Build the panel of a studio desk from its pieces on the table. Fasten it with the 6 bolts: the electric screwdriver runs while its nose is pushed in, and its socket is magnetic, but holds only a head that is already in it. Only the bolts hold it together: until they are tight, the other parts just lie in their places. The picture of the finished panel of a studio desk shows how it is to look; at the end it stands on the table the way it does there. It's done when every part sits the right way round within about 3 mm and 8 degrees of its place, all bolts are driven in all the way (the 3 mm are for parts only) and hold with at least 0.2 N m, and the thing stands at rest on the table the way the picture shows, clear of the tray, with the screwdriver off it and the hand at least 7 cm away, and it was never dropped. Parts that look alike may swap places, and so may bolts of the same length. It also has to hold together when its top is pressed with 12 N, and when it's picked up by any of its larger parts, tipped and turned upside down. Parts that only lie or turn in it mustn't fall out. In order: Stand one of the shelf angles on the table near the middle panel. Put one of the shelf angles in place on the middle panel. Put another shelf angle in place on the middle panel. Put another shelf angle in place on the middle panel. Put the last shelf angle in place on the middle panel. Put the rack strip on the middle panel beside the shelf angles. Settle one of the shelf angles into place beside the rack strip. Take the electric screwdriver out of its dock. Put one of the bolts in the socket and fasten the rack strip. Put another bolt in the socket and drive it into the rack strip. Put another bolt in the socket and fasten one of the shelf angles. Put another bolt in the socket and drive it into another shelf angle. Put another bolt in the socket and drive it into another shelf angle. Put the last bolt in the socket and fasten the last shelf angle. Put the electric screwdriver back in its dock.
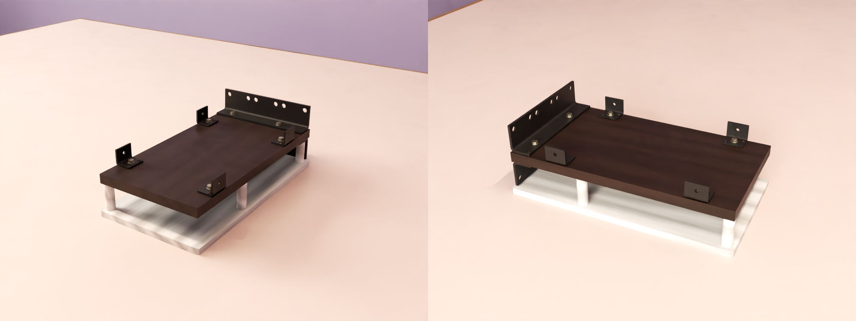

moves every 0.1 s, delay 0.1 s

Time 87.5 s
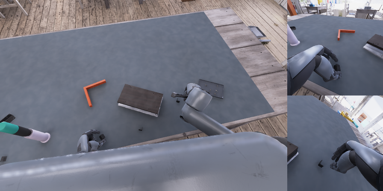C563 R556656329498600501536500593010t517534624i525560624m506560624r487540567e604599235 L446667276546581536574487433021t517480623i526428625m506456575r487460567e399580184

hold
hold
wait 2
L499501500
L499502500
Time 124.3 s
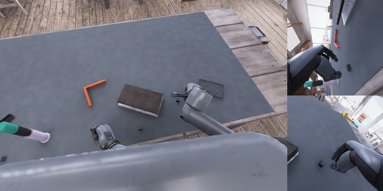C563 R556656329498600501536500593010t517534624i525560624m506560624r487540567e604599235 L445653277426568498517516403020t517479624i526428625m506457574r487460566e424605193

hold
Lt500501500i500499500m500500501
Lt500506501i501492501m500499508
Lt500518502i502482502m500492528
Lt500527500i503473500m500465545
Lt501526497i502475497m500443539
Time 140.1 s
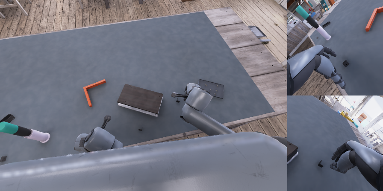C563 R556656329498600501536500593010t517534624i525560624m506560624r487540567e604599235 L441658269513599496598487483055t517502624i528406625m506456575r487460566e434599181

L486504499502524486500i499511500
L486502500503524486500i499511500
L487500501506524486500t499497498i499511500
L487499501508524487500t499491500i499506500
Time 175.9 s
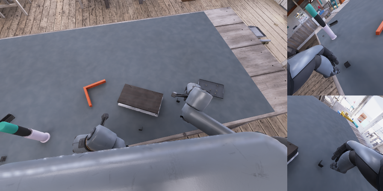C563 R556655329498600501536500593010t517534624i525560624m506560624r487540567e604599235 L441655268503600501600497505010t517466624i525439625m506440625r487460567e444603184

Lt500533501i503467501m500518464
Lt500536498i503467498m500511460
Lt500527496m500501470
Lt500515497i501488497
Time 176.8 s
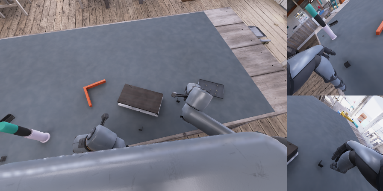C563 R556655329498600501536500593010t517534624i525560624m506560624r487540567e604599235 L441655268503600501600497505071t516513622i529395624m506456575r487460567e444603184

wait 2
L500500501499502502500t501497501i500503501
L502499503495510506500t500491502i499509501e497504505
L503498505491517509500t500489501i499511501e499504507
L504497506490521511500t500489501i499511500
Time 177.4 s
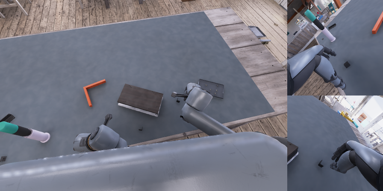C563 R556656329498600501536500593010t517534624i525560624m506560624r487540567e604599235 L441655269494600494599505491058t517505624i528404625m506456575r487460567e443604186

L504498506490522512500t500489500i499511500e496504506
L503499505489522512500t500489500i499511500e499503504
L504498505489522512500t500489500i499511500e502501501
L505498505490522512500t500489500i499511500e498501501
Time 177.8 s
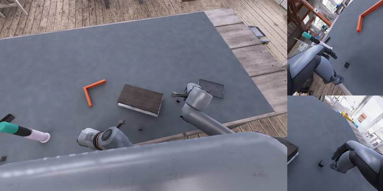C563 R556656329498600501536500593010t517534624i525560624m506560624r487540567e604599235 L441654272472594484588519456038t517491624i527418625m506456575r487460567e442605188

L505499505490521512500t500490500i499510500
L503499505489522512500t500491500i500505500
L503499505489522511500t500502500i500503500
L503499504489522511500t500498500i499507499m500500497r500499498
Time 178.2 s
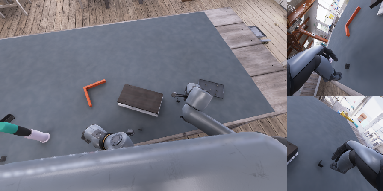C563 R556655329498600501536500593010t517534624i525560624m506560624r487540567e604599235 L442652274449584482564523427024t517482624i526426625m506456575r487460567e436606190

L503499504490522512500t500496499i499508498r500500497
L503500504490522512500m500500497r500500497
L503502504490520511500t500498500i500496501m500500502r500500502
L503505503492515508500
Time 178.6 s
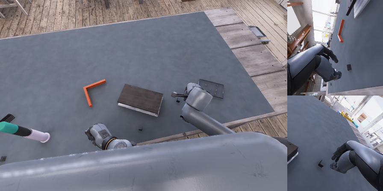C563 R556655329498600501536500593010t517534624i525560624m506560624r487540567e604599235 L443652276430571490533519407018t517479623i525433624m506456573r487460564e428606193

L501507501495510505500
hold
L500501500
hold
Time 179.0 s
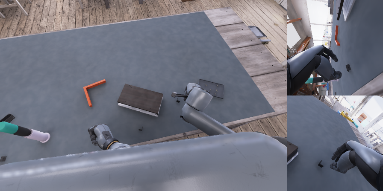C563 R556655329498600501536500593010t517534624i525560624m506560624r487540567e604599235 L443653277426567493524516404021t517479624i526428625m506456575r487459567e425606193

hold
hold
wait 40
L496505499500501500500
L490513497500502500500
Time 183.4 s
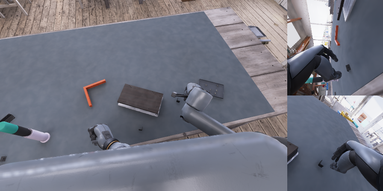C563 R556655329498600501536500593010t517534624i525560624m506560624r487540567e604599235 L443654277426567493524516404021t517479624i526428625m506456575r487459567e425606193

L488517497499503500500
L491517498
L496515499500501500500
L499512500
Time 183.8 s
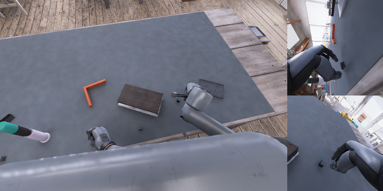C563 R556655329498600501536500593010t517534624i525560624m506560624r487540567e604599235 L439662276426567495521516403021t517479624i526428625m506456575r487459567e422605193

L500508500
hold
hold
hold
hold
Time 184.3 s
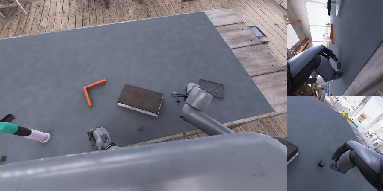C563 R556655329498600501536500593010t517534624i525560624m506560624r487540567e604599235 L439664276426567495521516403021t517479624i526428625m506456575r487459567e422605194

hold
L500501500
L500502500
L501503500
L500503500
L499499500
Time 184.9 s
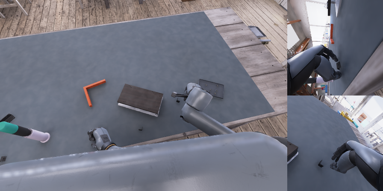C563 R556655329498600501536500593010t517534624i525560624m506560624r487540567e604599235 L439664276426567495521516403020t515479623i526428625m506456575r487459567e422605194

L499499500t503501500
hold
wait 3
Lt501498500i500504499
Lt501495500i500506499
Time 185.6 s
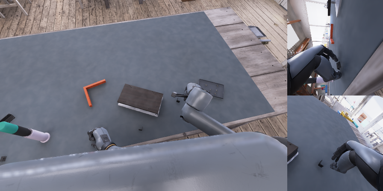C563 R556655329498600501536500593010t517534624i525560624m506560624r487540567e604599235 L439664276426567495520515403021t516480623i526428625m506456575r487459567e422605194

Li500505500
Li500503500
Lt500496500i499504500
Li499505500
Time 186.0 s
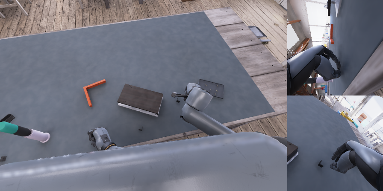C563 R556655329498600501536500593010t517534624i525560624m506560624r487540567e604599235 L439664276426567495521515403014t517475623i525434625m506456575r487459567e422605194

Lt500496500
Lt500496500i499504500
Lt500501500i500501500
Lt501497499i500504498m500500499r500500499
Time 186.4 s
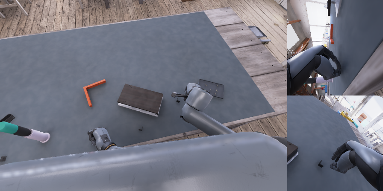C563 R556655329498600501536500593010t517534624i525560624m506560624r487540567e604599235 L439664276426567495521516403009t516472624i525438625m506456575r487459567e422605194

Lt501494499i500507498m500500497r500500497
Li500506498
Lm500500497r500500497
Lt501493498m500500497r500500497
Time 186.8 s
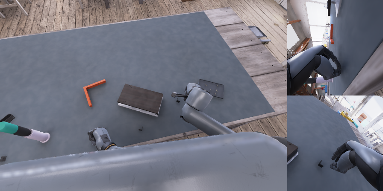C563 R556655329498600501536500593010t517534624i525560624m506560624r487540567e604599235 L439664276426567495521516403008t516472624i525439624m506456572r487459564e422605194

Lm500500497r500500497
L499498500500500496500m500500497r500500497
L498494500501500489500t501494499i499506499m500500497r500500497
L497492499502500484500m500500497
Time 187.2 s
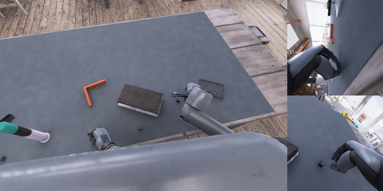C563 R556655329498600501536500593010t517534624i525560624m506560624r487540567e604599235 L439663276429571495521515403007t516471623i525439625m506456569r487459561e420603192

L497493499502500482500m500500497r500499498
L497496500501500482500
L497497500501500482500r500499499
L497497500502500482500t502494499
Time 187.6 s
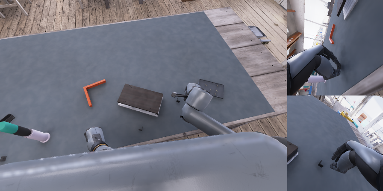C563 R556655329498600501536500593010t517534624i525560624m506560624r487540567e604599235 L438662276451587497525510404007t516471623i525439625m506456565r487458558e414596187

L497498500502500483500
L496499500501500483500t501496499i500504499
L496499500501500482500e479479496
L501500500500500505500
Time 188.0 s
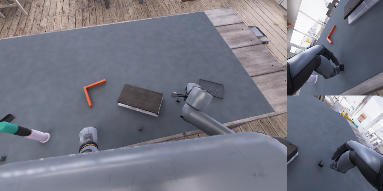C563 R556655329498600501536500593010t517534624i525560624m506560624r487540567e604599235 L437661276476597498527505404000t518465622i524446623m506456565r487458558e406587184

L503501500t500498500i500502500
hold
hold
Lt500498500i500502500
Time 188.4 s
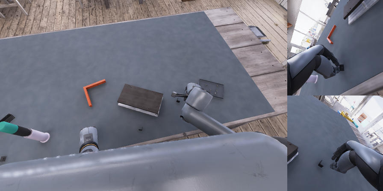C563 R556655329498600501536500593010t517534624i525560624m506560624r487540567e603599235 L437661276468595498527507404000t518463622i524448623m506456565r487458558e408591185

hold
Li500502499
Lt500497500i500503499
hold
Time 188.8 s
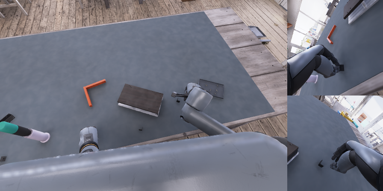C563 R556655329498600501536500593010t517534624i525560624m506560624r487540567e604599235 L437661276468595498527507404000t518462622i524449623m506456565r487458558e409591185

hold
Lt500497499i500503499
hold
hold
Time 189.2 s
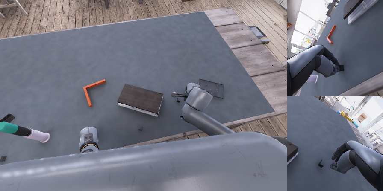C563 R556655329498600501536500593010t517534624i525560624m506560624r487540567e604599235 L437661276468595498527507404000t517461622i524449623m506456565r487458558e409591185

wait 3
Lt500501500i500499500m500500502r500500501
Lt500510501i501489502m500500506r500501505
Lt500517501i502481501m500500509
Lt500516501i502481501m500500507r500501506
Lm500500504r500501505
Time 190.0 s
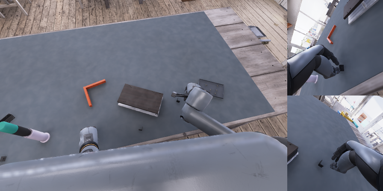C563 R556655329498600501536500593010t517534624i525560624m506560624r487540567e604599235 L437661276468595498527507404010t517473623i525436625m506456572r487459562e409591185

hold
Li500499500
hold
hold
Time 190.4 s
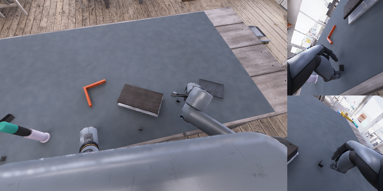C563 R556655329498600501536500593010t517534624i525560624m506560624r487540567e604599235 L437661276468595498527507404021t517480624i526428625m506456575r487460567e409591185

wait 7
L500497500
L500489500
L499481500
L500478500
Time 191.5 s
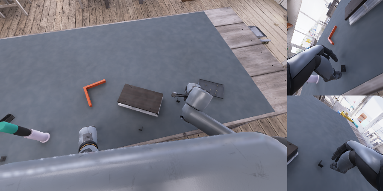C563 R556655329498600501536500593010t517534624i525560624m506560624r487540567e604599235 L437657276468595498527507404021t517480624i526428625m506456575r487460567e408590184

L500481500
L500490500
hold
L500500500
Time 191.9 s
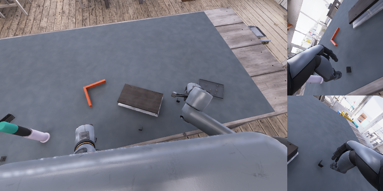C563 R556655329498600501536500593010t517534624i525560624m506560624r487540567e604599235 L437652276468595498527507404021t517480624i526428625m506456575r487460567e408589183

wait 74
L501502500500502504500
L502506499500505511500
L503508498501506515500
L504509498501507516500
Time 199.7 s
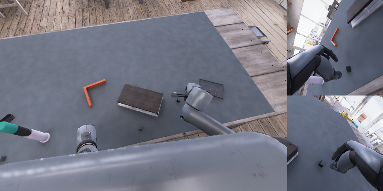C563 R556655329498600501536500593010t517534624i525560624m506560624r487540567e604599235 L437653276458591500521510403021t517480624i526428625m506456575r487460567e410591185

L504509498500507517500
L504510498500507517500
L504511498501507516500
L503514498501506516500
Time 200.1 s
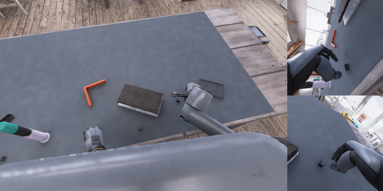C563 R556655329498600501536500593010t517534624i525560624m506560624r487540567e604599235 L439657275437577507508515401021t517480624i526428625m506456575r487460567e412596188

L502516498500505511500
L501516499500502505500
L500512500
L500505500
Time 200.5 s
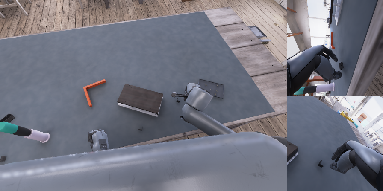C563 R556655329498600501536500593010t517534624i525560624m506560624r487540567e604599235 L439663274427567511500516401021t517480624i526428625m506456575r487460567e414599191

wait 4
L500501500
hold
L499502500
hold
L500500500
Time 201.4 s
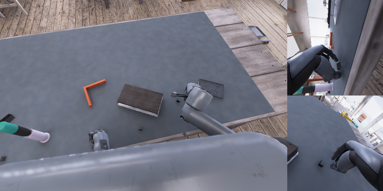C563 R556655329498600501536500593010t517534624i525560624m506560624r487540567e604599235 L439664274427568511500516401020t516479624i526428625m506456575r487460567e414599191

L499500500t502501500
hold
Lt502501500
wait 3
Lt501500500i500501500
Lt501496499i500505499m500500499r500500499
Lt501494499i500507499m500500497r500500497
Lt501494499
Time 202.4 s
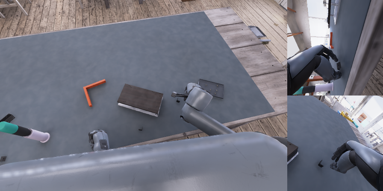C563 R556655329498600501536500593010t517534624i525560624m506560624r487540567e604599235 L439664274427568511500516401018t517478623i526431624m506456574r487460566e414599191

Lt501495500m500500497r500500497
Lt500496500i500503500m500500497r500500497
Lt500497500m500500497r500500497
Lt500497500i500503500m500500497r500500497
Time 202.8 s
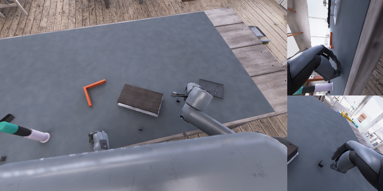C563 R556655329498600501536500593010t517534624i525560624m506560624r487540567e604599235 L439664274427568511500516401009t517472623i525436624m506456570r487460562e414599191

Lt499504501i500496501m500500505r500500505
L500501500i500495501
Lt499505501
L500501500t500501501i500501500m500500502
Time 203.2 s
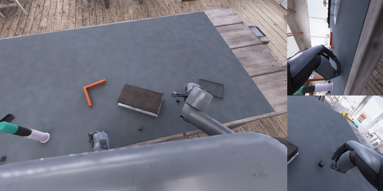C563 R556655329498600501536500593010t517534624i525560624m506560624r487540567e604599235 L439664274427568511500516401013t516473623i525432625m506456574r487460566e414599191

Lt501495500i500506500
L499501500
Lt501494500i499506500
Lt501498500
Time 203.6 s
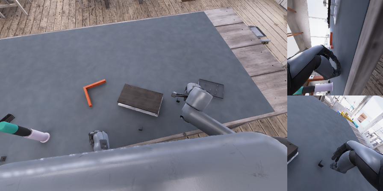C563 R556655329498600501536500593010t517534624i525560624m506560624r487540567e604599235 L439664275427568511500516401008t516471624i525436625m506456575r487460566e414599191

Lt501497499i500505498m500500499
Lt501494498i499508497m500500497r500500497
hold
Lt501492498m500500497r500500497
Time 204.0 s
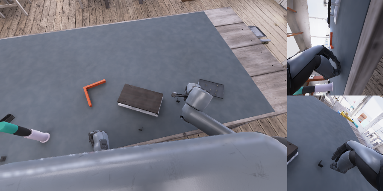C563 R556655329498600501536500593010t517534624i525560624m506560624r487540567e604599235 L439664275427568511500516401007t516470623i525438625m506456573r487460565e414599191

Lm500500497r500500497
Lm500500497r500500497e519497483
L499500500499499498500m500500497r500500497
L499496499498497492500t502493499m500500497r500499497
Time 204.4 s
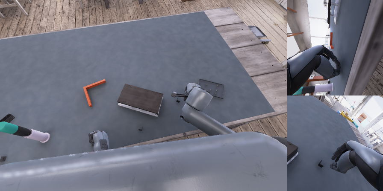C563 R556655329498600501536500593010t517534624i525560624m506560624r487540567e604599235 L439664275428568510501516401006t516470623i525437625m506456569r487460561e420599186

L498493501498495486500m500500497
L497493501499494484500
L497495501499493484500m500499498r500499499
L497497501500493484500
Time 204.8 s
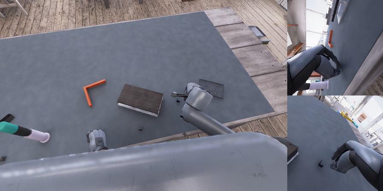C563 R556655329498600501536500593010t517534624i525560624m506560624r487540567e604599235 L439662274442582504511512401006t516470624i525437625m506456566r487459559e418595183

L498497501501493484500
L497498500501493484500
L497499500501494484500
L497499500501494484500
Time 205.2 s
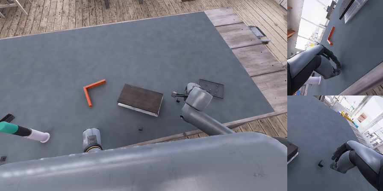C563 R556655329498600501536500593010t517534624i525560624m506560624r487540567e604599235 L438662275464593499524508403007t516470624i525437625m506455565r487458558e417591180

L497499500502493484500
L497500499502493484500e492488495
L497500499502493484500
L497500500503493484500
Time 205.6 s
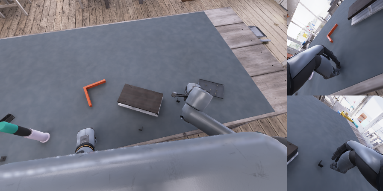C563 R556655329498600501536500593010t517534624i525560624m506560624r487540567e604599235 L437662274488599499535503407007t516470624i525437625m506455565r487458558e414586177

L496500499504493484500
L497501499504494484500
L497502499504494485500
L497502498504493485500
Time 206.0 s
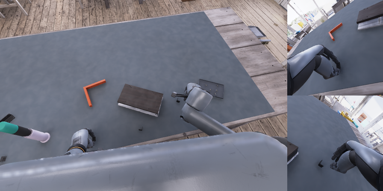C563 R556655329498600501536500593010t517534624i525560624m506560624r487540567e604599235 L436663274513599504545498411007t516470624i525437625m506455565r487458558e413581174

L498502498505493484500
L498503499506493485500
L498503499506493485500
L498503498506493485500
